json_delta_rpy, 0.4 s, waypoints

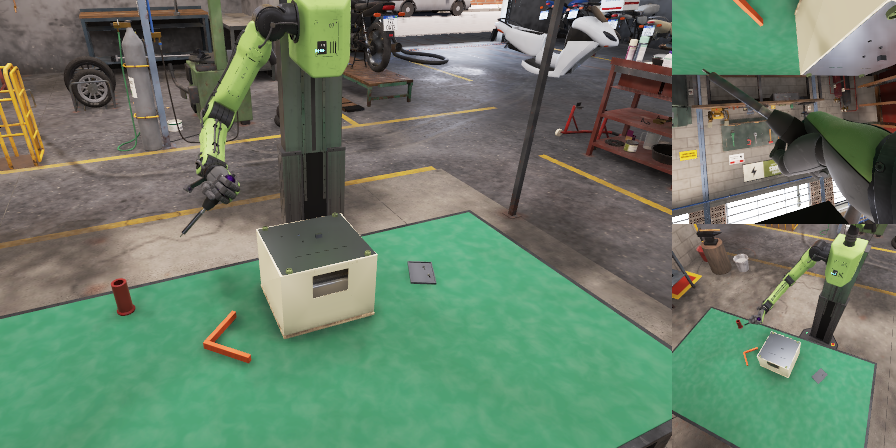R 590 -417 389, 76 -31 57, 63 58 -51, 0, tips 35 64 103, 20 38 67, 5 37 67, -9 34 61. Base. Camera 1618 -420 846, -83 25 -49, 29 96 1

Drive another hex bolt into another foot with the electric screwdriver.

{"arm": {"position": {"x": 5.2, "y": 25.1, "z": 5.9}, "rotation": {"roll": 0.5, "pitch": -0.9, "yaw": 0.0}, "thumb": {"thumb_x": -1.1, "thumb_y": 1.2, "thumb_z": -0.8}, "index": {"index_x": 0.7, "index_y": 9.0, "index_z": -10.9}, "middle": {"middle_x": 0.4, "middle_y": 8.7, "middle_z": -5.1}, "ring": {"ring_x": -0.6, "ring_y": 9.9, "ring_z": -8.0}}, "base": {"forward": 0.0, "left": 0.0, "turn_left": -0.7}}
